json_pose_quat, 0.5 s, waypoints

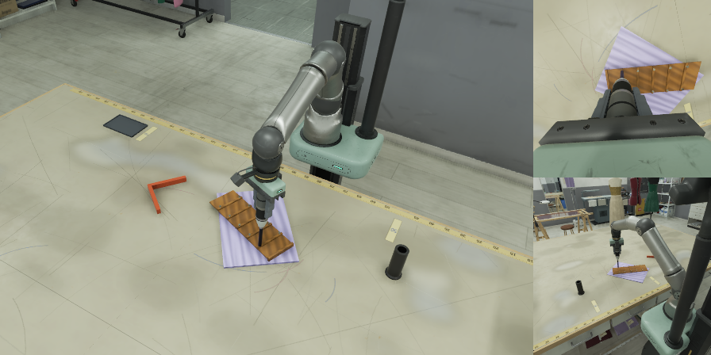R 649 61 172, 0 -1 -100, -38 -93 1, 36. Base. Camera 1444 443 1030, -69 -33 -65, -47 88 5
{"arm": {"position": [0.649, 0.061, 0.172], "rotation": [0.004, 0.981, -0.193, 0.003], "gripper": 0.036}, "base": [0.000, 0.000, 0.000]}

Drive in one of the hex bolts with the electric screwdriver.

{"arm": {"position": [0.648, 0.062, 0.169], "rotation": [0.002, 0.981, -0.194, 0.000], "gripper": 0.000}}
